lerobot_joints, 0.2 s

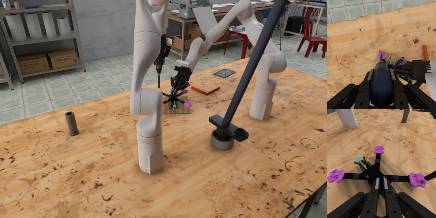R joints -26 67 -56 108 1 30 97, 419 -41 834, -23 73 -64, 95 30 0, 8. L joints 37 36 1 69 0 75 -26, 506 6 994, 0 1 -100, -17 -98 -1, 34. Camera -542 664 1433, 72 -47 -52, -55 -84 0
{"right_j1.pos": -25.8, "right_j2.pos": 66.6, "right_j3.pos": -56.1, "right_j4.pos": 107.8, "right_j5.pos": 0.7, "right_j6.pos": 29.7, "right_j7.pos": 97.4, "right_grip.pos": 9, "left_j1.pos": 36.8, "left_j2.pos": 36.2, "left_j3.pos": 1.2, "left_j4.pos": 69.1, "left_j5.pos": -0.3, "left_j6.pos": 74.8, "left_j7.pos": -25.8, "left_grip.pos": 40}

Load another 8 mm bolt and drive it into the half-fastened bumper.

{"right_j1.pos": -26.7, "right_j2.pos": 64.3, "right_j3.pos": -55.7, "right_j4.pos": 108.0, "right_j5.pos": -0.9, "right_j6.pos": 31.1, "right_j7.pos": 94.8, "right_grip.pos": 11, "left_j1.pos": 36.8, "left_j2.pos": 35.8, "left_j3.pos": 1.2, "left_j4.pos": 67.5, "left_j5.pos": -0.3, "left_j6.pos": 76.6, "left_j7.pos": -25.8, "left_grip.pos": 28}
